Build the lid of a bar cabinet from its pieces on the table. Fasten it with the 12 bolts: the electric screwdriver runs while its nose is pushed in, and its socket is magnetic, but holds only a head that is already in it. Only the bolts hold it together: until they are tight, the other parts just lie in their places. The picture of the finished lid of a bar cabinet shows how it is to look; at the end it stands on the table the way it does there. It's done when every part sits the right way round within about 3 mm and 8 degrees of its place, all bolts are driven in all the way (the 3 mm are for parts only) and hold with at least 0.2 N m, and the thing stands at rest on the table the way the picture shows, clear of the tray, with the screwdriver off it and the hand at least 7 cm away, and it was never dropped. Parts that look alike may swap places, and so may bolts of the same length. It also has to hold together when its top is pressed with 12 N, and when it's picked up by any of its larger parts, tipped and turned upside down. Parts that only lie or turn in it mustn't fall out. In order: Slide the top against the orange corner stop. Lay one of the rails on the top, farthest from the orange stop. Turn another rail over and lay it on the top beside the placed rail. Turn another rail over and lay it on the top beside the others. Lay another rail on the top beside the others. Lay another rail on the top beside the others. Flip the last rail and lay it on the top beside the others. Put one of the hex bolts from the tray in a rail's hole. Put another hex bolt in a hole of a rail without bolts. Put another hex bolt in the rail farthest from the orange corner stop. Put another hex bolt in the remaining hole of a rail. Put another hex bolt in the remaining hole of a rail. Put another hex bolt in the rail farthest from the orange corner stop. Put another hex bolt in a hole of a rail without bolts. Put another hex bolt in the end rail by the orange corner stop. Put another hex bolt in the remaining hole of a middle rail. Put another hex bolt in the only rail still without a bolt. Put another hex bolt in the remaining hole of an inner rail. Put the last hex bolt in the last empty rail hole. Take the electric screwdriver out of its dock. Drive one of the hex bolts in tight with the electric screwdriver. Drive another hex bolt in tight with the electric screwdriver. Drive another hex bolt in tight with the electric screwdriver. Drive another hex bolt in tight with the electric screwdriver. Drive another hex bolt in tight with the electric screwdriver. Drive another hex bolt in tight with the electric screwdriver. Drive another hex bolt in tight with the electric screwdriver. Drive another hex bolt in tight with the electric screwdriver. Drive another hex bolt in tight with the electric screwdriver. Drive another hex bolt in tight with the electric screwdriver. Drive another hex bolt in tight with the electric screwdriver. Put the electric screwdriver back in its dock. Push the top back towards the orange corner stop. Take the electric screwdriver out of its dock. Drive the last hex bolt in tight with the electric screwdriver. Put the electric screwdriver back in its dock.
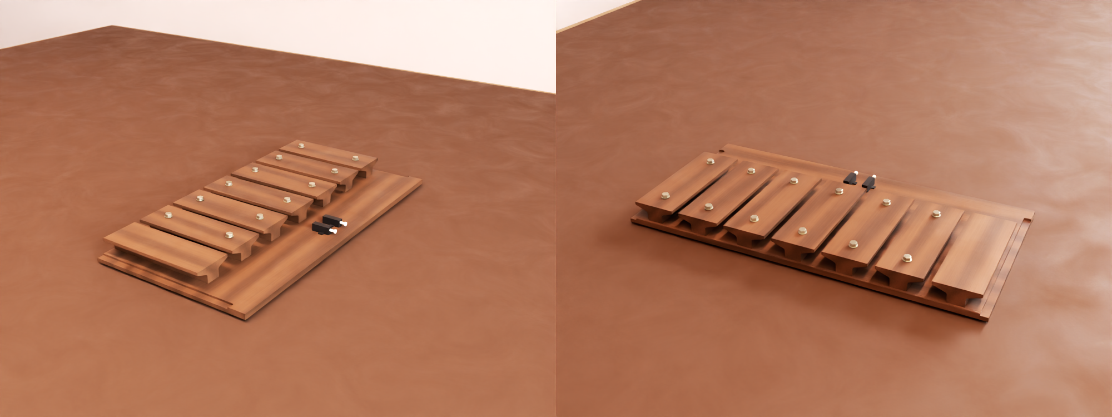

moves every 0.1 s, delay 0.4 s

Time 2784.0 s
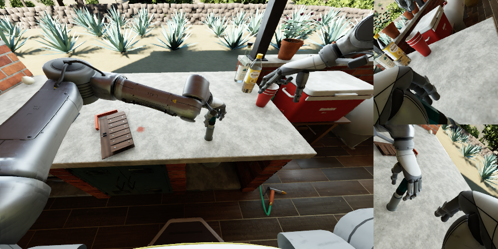C546 R587566356500600500421500562104t509490633i526612635m507612636r489543571e642509262 L530601355501600504421503439065t512490634i525409635m506408636r489408631e420539331

L499478499
L499486499
L499493499
hold
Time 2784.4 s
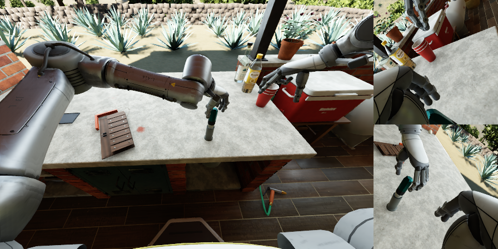C546 R587566356500600500421500561104t509490633i526612635m507612636r489543571e642509262 L530587355501600504421503439065t512490634i525409635m506408636r489408631e420530330

hold
hold
hold
hold
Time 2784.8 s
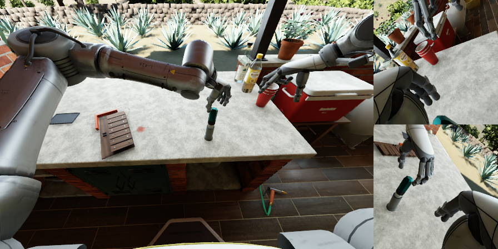C546 R587565356500600500421500562104t509490633i526612635m507612636r489543571e642509263 L530580355501600504421503439065t512490634i525409635m506408636r489408631e420524329

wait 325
Lt500498500i499502501m500501500
Lt503485495i496509502m500513496r500507499
Lt507468478i495525502m499532480r499525490
Lt509468462i495533499m500538460r500544466
Lt507481461i497524498m501528457r501537449
Lt503494478m501511472r502519460
Lt501499490i500505499
Lt500500496i500505499m500501494r500501493
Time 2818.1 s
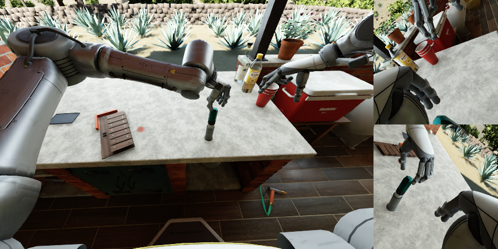C546 R587565356500600500421500562104t509490633i526612635m507612636r489543571e642509262 L530580355501600504421503439032t516471626i521420638m506426628r488420628e420524329

Lm500500496r500499495
Lr500499496
hold
hold
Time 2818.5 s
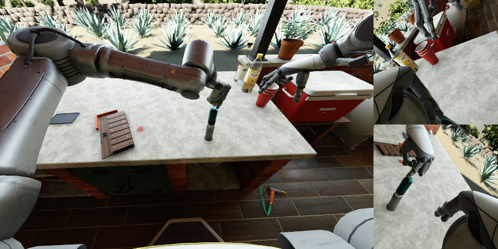C546 R587565356500600500421500562104t509490633i526612635m507612636r489543571e642509262 L530580355501600504421503439000t522452589i518444636m506453585r489457577e420524329

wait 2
L497499499
L492500500500500499500
L485501501500501498500
L474501504501502498500
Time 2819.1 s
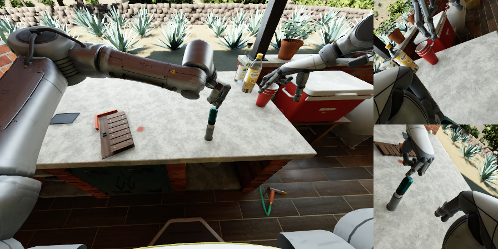C546 R587565356500600500421500562104t509490633i526612635m507612636r489543571e642509262 L530580355501600504421503439000t523452586i518448635m506453581r489457572e420524329

L464502506501503497500
L455503506500503496500
L450505506500504495500e451508480
L448506505500504495500
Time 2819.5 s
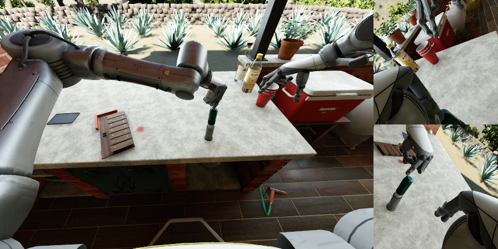C546 R587566356500600500421500561104t509490633i526612635m507612636r489543571e642509262 L526580356503600504420505440000t523452586i518448635m506453581r489456572e416525328

L448507502500504495500
L448509499500504496500
L449512496500503496500e459504469
L451513493500503496500
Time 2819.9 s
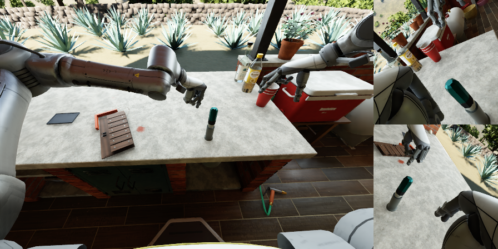C546 R587565356500600500421500561104t509490633i526612635m507612636r489543571e643509262 L507582359509599505418511444000t523452586i518448635m506453581r489457572e397528321

L452514490500503496500
L452516490500503496500
L452517489500503496500
L453517486500503497500e476496465
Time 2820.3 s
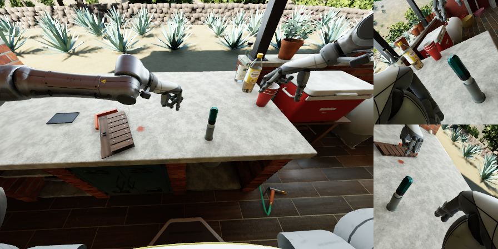C546 R587565356500600500421500561104t509490633i526612635m507612636r489543571e643509262 L485586358517598505416517449000t523452586i518448635m506453581r489456572e377531308

L454518483500503497500
L456518480500503497500
L458519478500503497500
L458520477500503498500
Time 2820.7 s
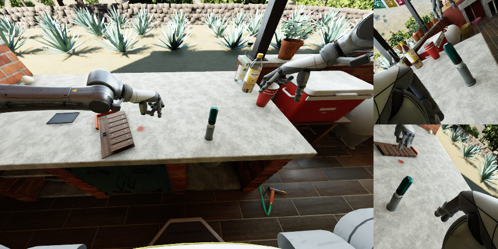C546 R587565356500600500421500561104t509490633i526612635m507612636r489543571e643509262 L464593354523597506415523453000t523452586i518448635m506453581r489457572e362533292

L458521477499503498500
L459522478499503497500e489506472
L459523478499503497500
L459523478500503497500
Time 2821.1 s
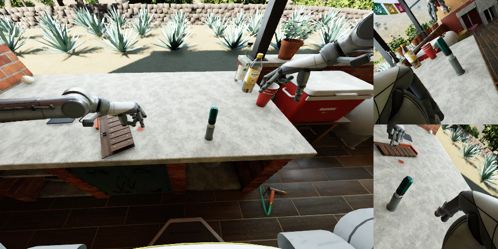C546 R587565356500600500421500561104t509490633i526612635m507612636r489543571e643509263 L445601346528596506414528457000t523452586i518448635m506453581r489457572e353532275

L465524480500503498500
L476525486499502499500
L488524493499502499500
L496518497
